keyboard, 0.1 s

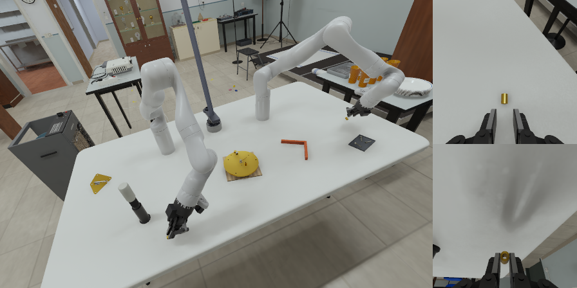R -261 686 368, -53 78 -34, 55 0 -84, 11. L 692 685 990, 2 83 56, 100 -1 -3, 22. Camera 749, -9 63 78, 99 14 0

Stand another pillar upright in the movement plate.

R> d8 r6 w15 i2 l3 x11
